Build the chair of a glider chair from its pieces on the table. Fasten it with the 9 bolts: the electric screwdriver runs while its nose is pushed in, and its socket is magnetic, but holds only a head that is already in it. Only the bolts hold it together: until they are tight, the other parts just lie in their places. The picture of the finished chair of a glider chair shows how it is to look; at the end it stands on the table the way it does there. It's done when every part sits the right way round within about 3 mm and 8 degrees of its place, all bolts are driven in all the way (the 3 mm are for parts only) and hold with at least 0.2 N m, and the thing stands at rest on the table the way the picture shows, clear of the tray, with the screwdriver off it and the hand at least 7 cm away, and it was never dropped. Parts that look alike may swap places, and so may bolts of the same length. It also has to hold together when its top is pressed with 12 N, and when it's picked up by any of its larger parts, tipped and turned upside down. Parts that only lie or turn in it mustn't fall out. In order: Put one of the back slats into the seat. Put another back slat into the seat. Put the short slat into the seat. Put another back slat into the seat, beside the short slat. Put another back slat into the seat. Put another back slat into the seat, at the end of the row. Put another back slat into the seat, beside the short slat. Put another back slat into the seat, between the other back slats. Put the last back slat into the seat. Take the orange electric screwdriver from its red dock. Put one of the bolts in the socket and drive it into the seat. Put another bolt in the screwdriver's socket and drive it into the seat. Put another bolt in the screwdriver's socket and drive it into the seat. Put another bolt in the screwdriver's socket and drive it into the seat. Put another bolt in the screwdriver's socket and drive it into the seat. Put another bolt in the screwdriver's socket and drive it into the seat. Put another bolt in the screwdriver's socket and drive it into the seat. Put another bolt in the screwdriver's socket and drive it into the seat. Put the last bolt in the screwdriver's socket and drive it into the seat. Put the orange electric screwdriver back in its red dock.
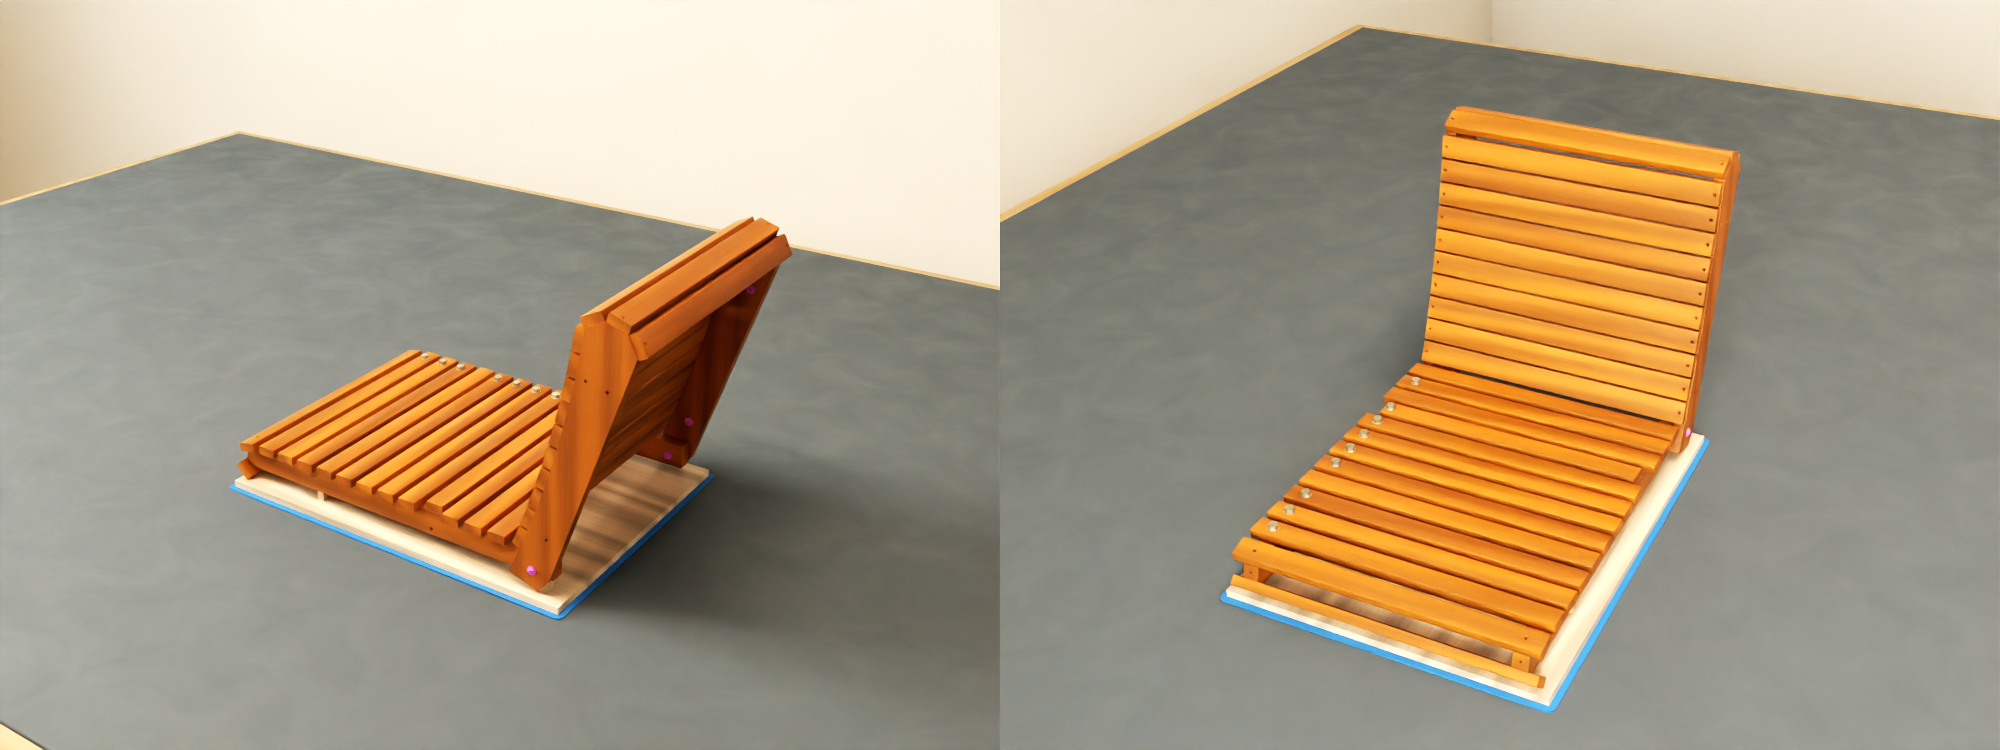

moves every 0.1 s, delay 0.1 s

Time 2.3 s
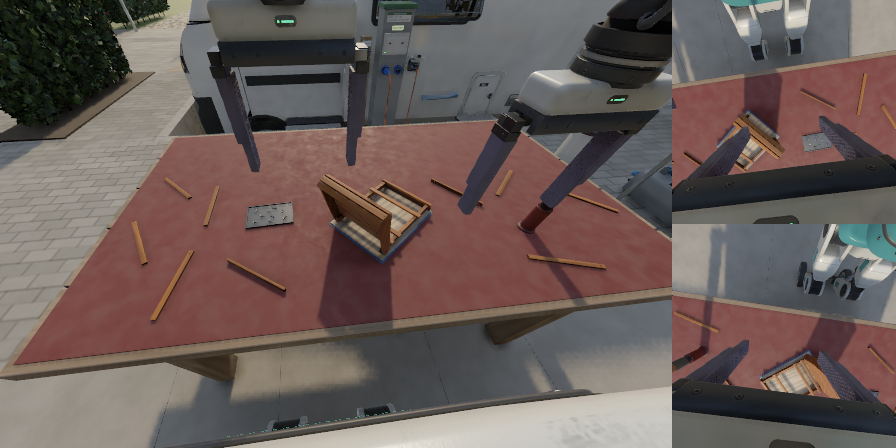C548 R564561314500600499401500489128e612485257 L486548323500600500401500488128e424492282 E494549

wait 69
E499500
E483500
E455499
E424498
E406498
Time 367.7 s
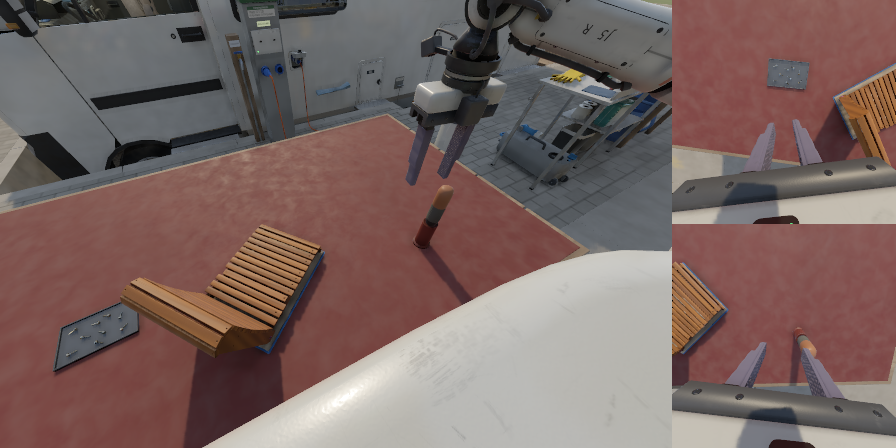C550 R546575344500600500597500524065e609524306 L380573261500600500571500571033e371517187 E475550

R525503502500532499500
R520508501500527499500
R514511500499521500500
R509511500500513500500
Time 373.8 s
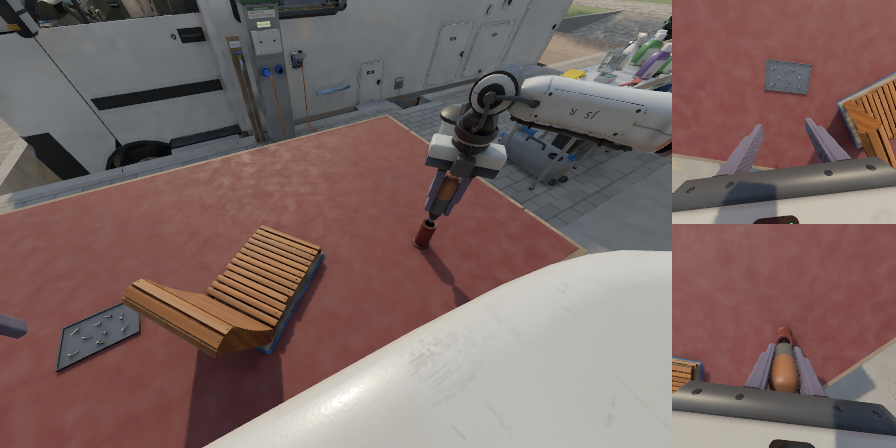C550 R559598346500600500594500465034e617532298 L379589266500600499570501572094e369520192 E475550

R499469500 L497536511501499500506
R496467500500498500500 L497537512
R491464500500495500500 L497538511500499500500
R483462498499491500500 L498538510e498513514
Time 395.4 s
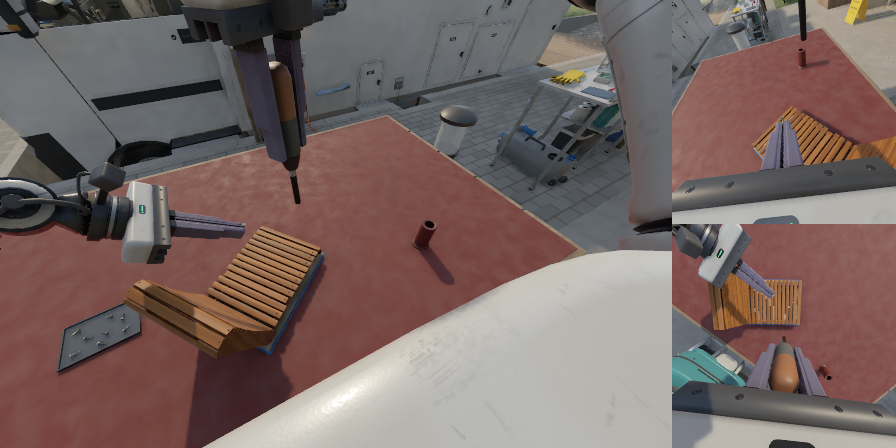C550 R481544320500600500551500586034e554495319 L455589323571557542546507411002e373541229 E475550

L551480496508498477500
L545481493508498479500
L538482492507499481500
L525487493505499486500
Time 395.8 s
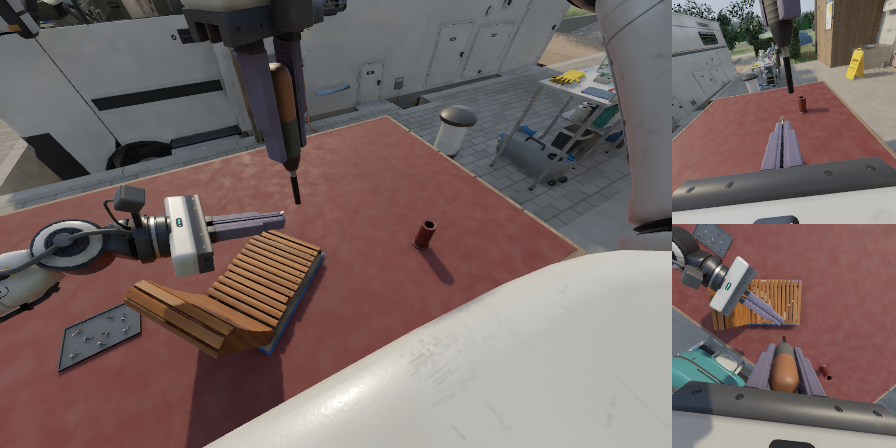C550 R481544320500600500551500586034e554495319 L476580321583527549550502413002e376556228 E475550

L515492494503500492500
L507496496501500496500
hold
L500500500500500500500
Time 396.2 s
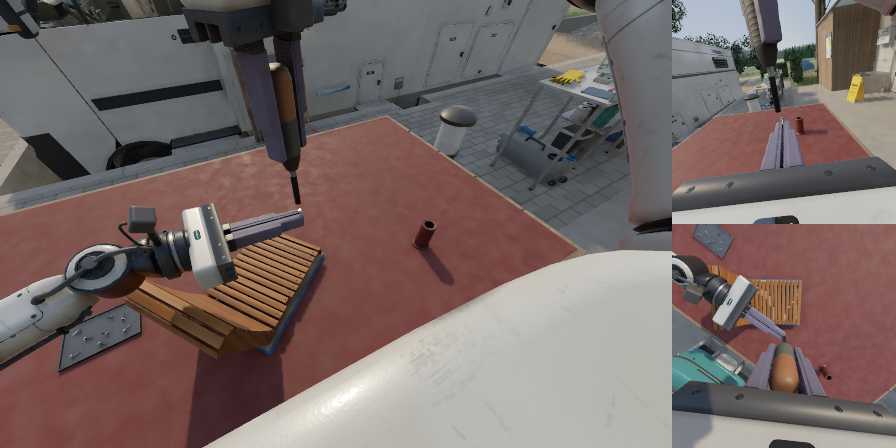C550 R481544320500600500551500586034e554495319 L482577319585516550551499414002e377562227 E475550

hold
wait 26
R500500499
R500502498
R501503497
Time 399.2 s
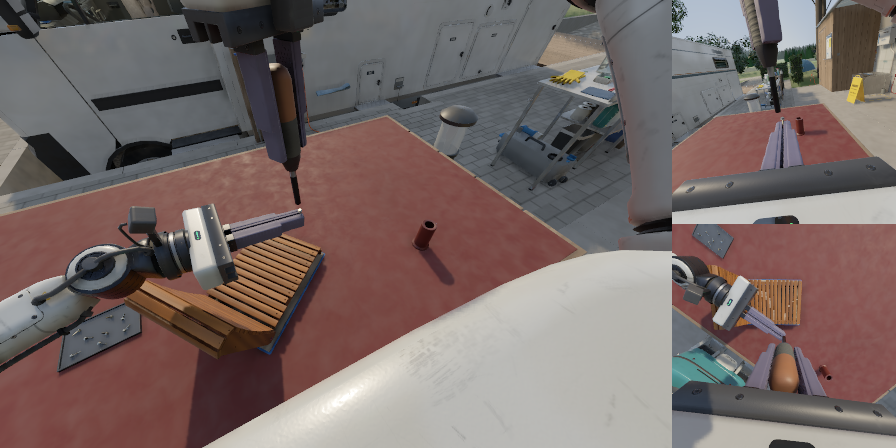C550 R481544320500600500551500586034e554495319 L482577319585516550550500414002e377562227 E475550

R502503497
R501504497
R500504498
R500502500
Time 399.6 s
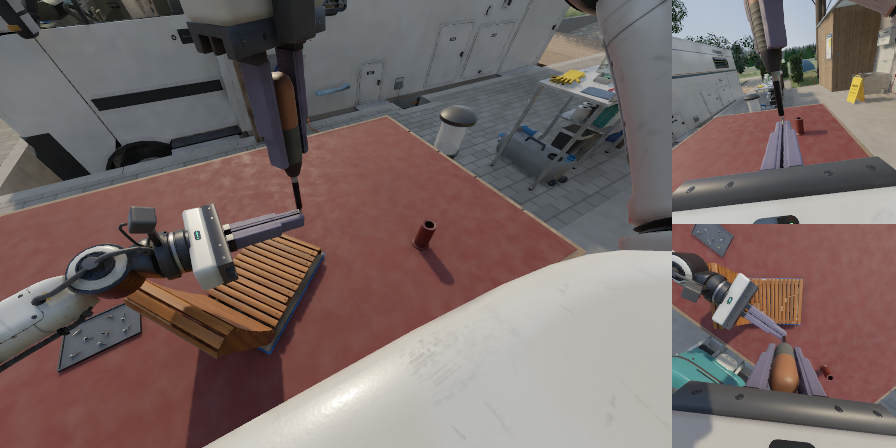C550 R482546319500600500551500586034e555496319 L482577319585516550550500414002e377562227 E475550

R500501500
R500501500
hold
L500499500
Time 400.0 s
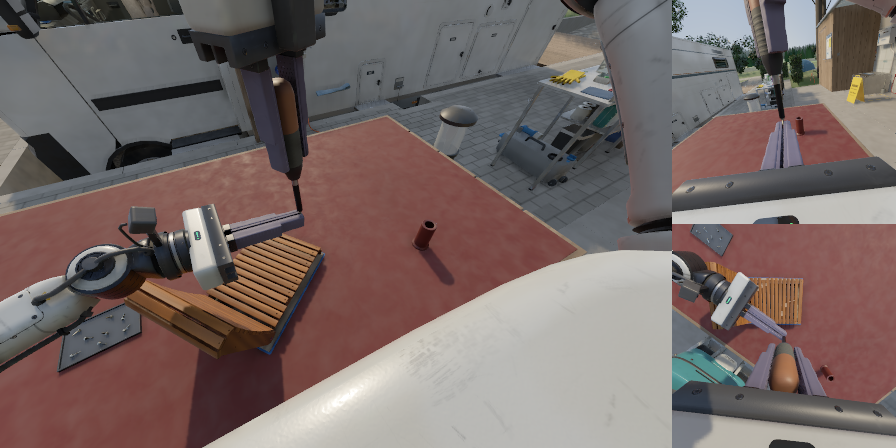C550 R482547319500600500551500586034e555496319 L482577319585516550550500414002e377562227 E475550

hold
hold
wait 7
R500500499500495500500
R500500499500488500500
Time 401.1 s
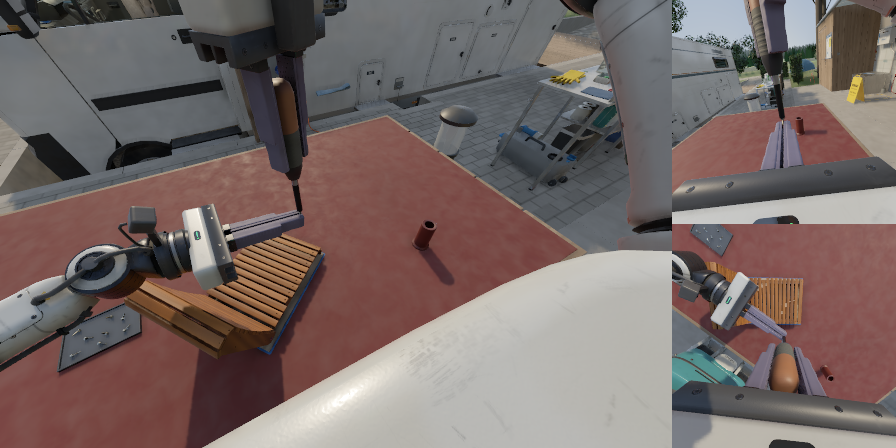C550 R482547319500600500549500587034e555496319 L482577319585516550550500414002e377561227 E475550

R500500499500484500500
R500501500500482500500
R500501500500482500500
R500500500499483500500
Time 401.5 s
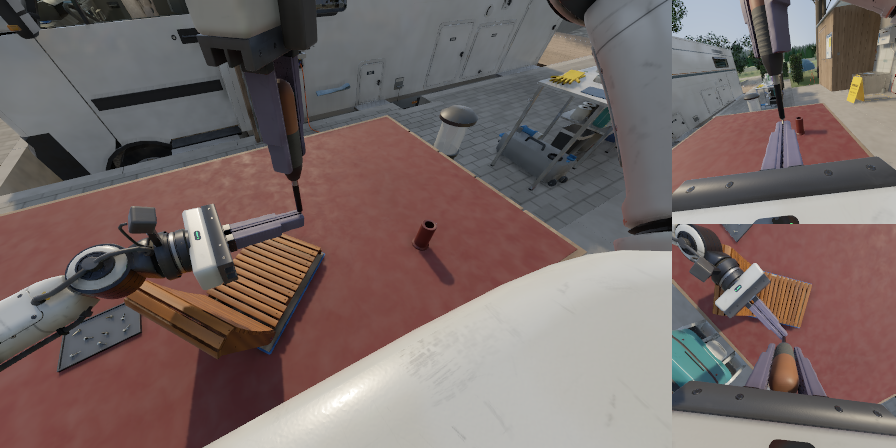C550 R482547319500600501528499596034e554497320 L482577319585516550550500414002e377561227 E475550

R500500500500483500500
R500500500500482500500
R500500500500482500500
R500500500500483500500
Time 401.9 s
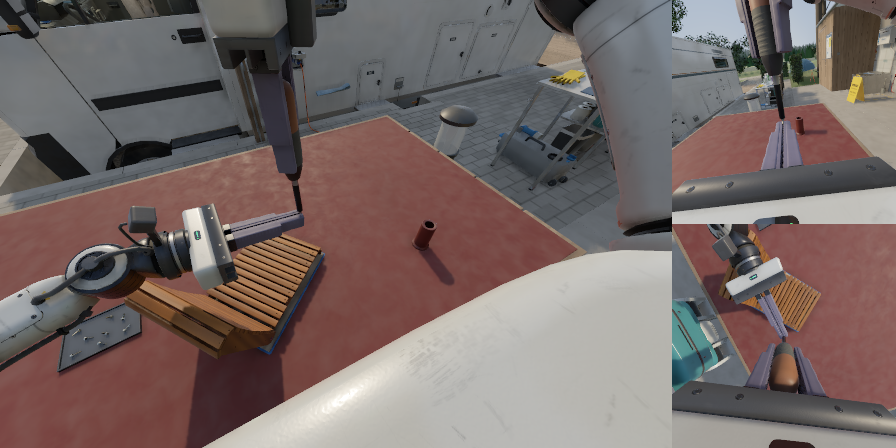C550 R482547319500600500501500600034e554499321 L482577319585516550550500414002e377561227 E475550

R500500500500483500500e501499499
R500500499500483500500e503493497
R500500499500483500500
R499500500500483500500e500500500
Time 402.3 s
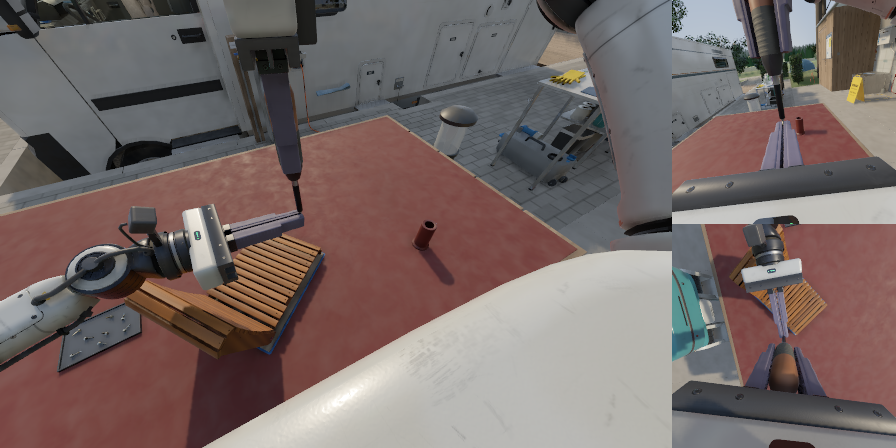C550 R482547319500600500476500597034e554499321 L482577319585516550550500414002e377562227 E475550

R499501500500483500500
R499500500500483500500
R499500499500482501500
R500500499499482501500e501500500
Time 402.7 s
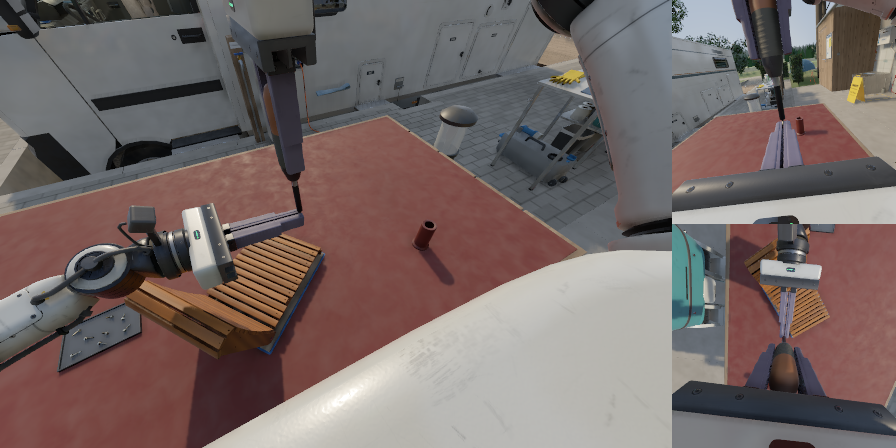C550 R482547319500600500451500587034e553500321 L482577319585516550550500414002e377561227 E475550

R500499499499483500500e503494497
R500499499500483500500
hold
R499500500500501501500
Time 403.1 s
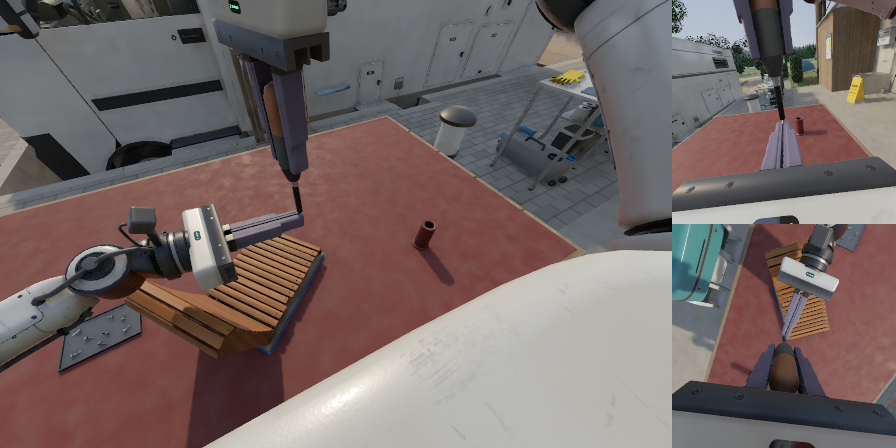C550 R482548319500600500431500572034e554499321 L482577319585516550550500414002e377562227 E475550

R500499500499506501500
R500498500
hold
hold
